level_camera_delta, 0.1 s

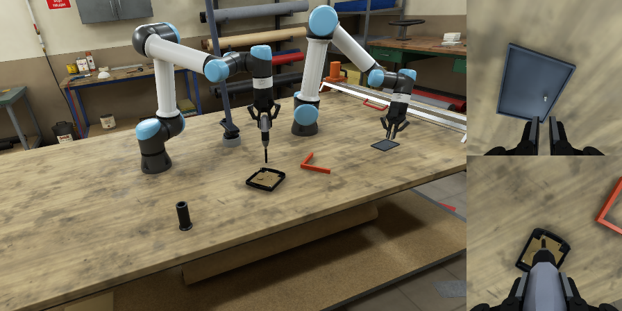R 88 442 1155, 0 100 -1, 99 0 -11, 32. L 695 618 1321, -25 93 -27, 75 1 -66, 11. Camera 684, -4 45 89, 100 9 0

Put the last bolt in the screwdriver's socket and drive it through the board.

R500499500500500500490 L501517499500500500500
